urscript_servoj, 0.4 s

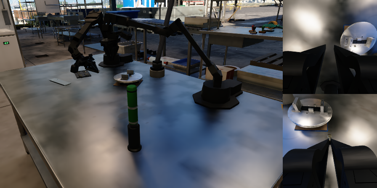R joints 28 27 94 54 71 56, 378 -120 84, -37 67 -64, 82 57 12, 3. L joints 56 39 38 0 103 -5, 360 34 186, 0 0 -100, -87 -50 0, 18. Camera 915 945 438, -58 -71 -40, -77 64 -3
servoj([0.4954, 0.4735, 1.6341, 0.9476, 1.2423, 0.9751]) # right
rq_move(244) # right
servoj([0.9687, 0.6844, 0.6624, -0.0007, 1.7932, -0.0806]) # left
rq_move(187) # left

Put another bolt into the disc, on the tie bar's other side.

servoj([0.5536, 0.5996, 1.4721, 1.2022, 1.3309, 1.0541]) # right
rq_move(255) # right
